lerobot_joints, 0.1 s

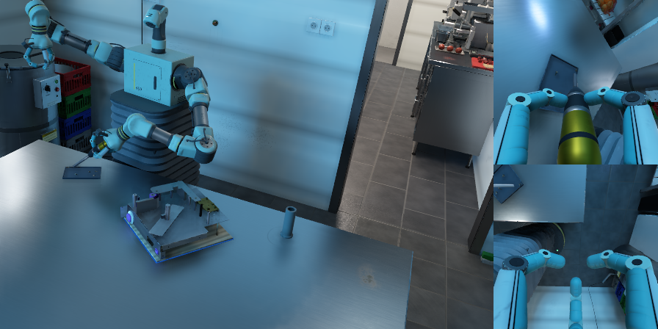R joints 126 68 -90 113 -126 151 -82, 355 -370 348, 0 0 -100, -34 -94 0, 36, tips 0 -26 133, 23 13 133, -22 13 133. L joints 51 42 -61 125 -133 66 -30, 447 23 105, 26 -72 -65, -2 -68 74, 28, tips 0 22 132, 16 -12 131, -23 -9 132. Torso joints 301. Base. Camera 1734 1353 1025, -80 -39 -46, -49 86 11
{"right_j1.pos": 125.5, "right_j2.pos": 68.3, "right_j3.pos": -90.3, "right_j4.pos": 113.0, "right_j5.pos": -126.2, "right_j6.pos": 151.2, "right_j7.pos": -82.4, "right_grip.pos": 25, "right_thumb_x.pos": 0.0, "right_thumb_y.pos": -26.0, "right_thumb_z.pos": 132.7, "right_index_x.pos": 22.7, "right_index_y.pos": 13.3, "right_index_z.pos": 132.7, "right_middle_x.pos": -22.1, "right_middle_y.pos": 13.0, "right_middle_z.pos": 132.6, "left_j1.pos": 50.9, "left_j2.pos": 42.1, "left_j3.pos": -60.8, "left_j4.pos": 125.1, "left_j5.pos": -133.4, "left_j6.pos": 66.4, "left_j7.pos": -29.8, "left_grip.pos": 20, "left_thumb_x.pos": 0.0, "left_thumb_y.pos": 21.8, "left_thumb_z.pos": 131.8, "left_index_x.pos": 16.2, "left_index_y.pos": -11.9, "left_index_z.pos": 131.3, "left_middle_x.pos": -22.6, "left_middle_y.pos": -9.0, "left_middle_z.pos": 131.8, "t1.pos": 301.1, "forward.pos": 0.0, "left.pos": 0.0, "turn_left.pos": 0.0}

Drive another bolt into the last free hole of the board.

{"right_j1.pos": 125.4, "right_j2.pos": 68.3, "right_j3.pos": -90.4, "right_j4.pos": 112.9, "right_j5.pos": -126.3, "right_j6.pos": 151.2, "right_j7.pos": -82.5, "right_grip.pos": 25, "right_thumb_x.pos": 0.0, "right_thumb_y.pos": -25.9, "right_thumb_z.pos": 132.7, "right_index_x.pos": 23.4, "right_index_y.pos": 13.7, "right_index_z.pos": 132.7, "right_middle_x.pos": -22.3, "right_middle_y.pos": 13.2, "right_middle_z.pos": 132.7, "left_j1.pos": 37.0, "left_j2.pos": 47.4, "left_j3.pos": -55.5, "left_j4.pos": 123.6, "left_j5.pos": -125.2, "left_j6.pos": 46.2, "left_j7.pos": -37.3, "left_grip.pos": 9, "left_thumb_x.pos": 0.0, "left_thumb_y.pos": 6.8, "left_thumb_z.pos": 120.9, "left_index_x.pos": -4.9, "left_index_y.pos": 0.8, "left_index_z.pos": 113.7, "left_middle_x.pos": 0.4, "left_middle_y.pos": 1.1, "left_middle_z.pos": 114.8, "t1.pos": 301.2, "forward.pos": 0.0, "left.pos": 0.0, "turn_left.pos": 0.0}
